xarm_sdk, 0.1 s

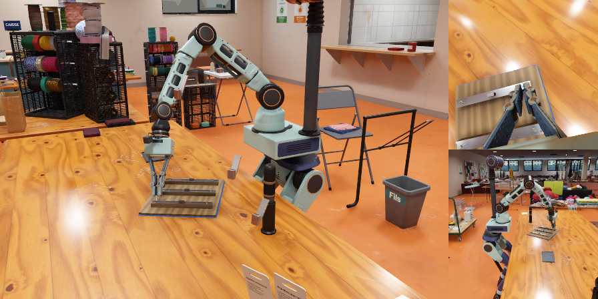R 573 158 61, 24 41 -88, 86 -50 -1, 6. Base. Camera 881 1400 620, -39 -86 -31, -91 42 -2
arm.set_servo_cartesian([573.2, 158.3, 60.8, -179.7, -28.4, 59.6])
arm.set_gripper_position(37)
base.move(0.0, 0.0, 0.0)

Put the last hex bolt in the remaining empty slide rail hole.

arm.set_servo_cartesian([573.2, 158.3, 56.8, -179.7, -28.4, 59.6])
arm.set_gripper_position(22)
base.move(0.0, 0.1, 0.0)
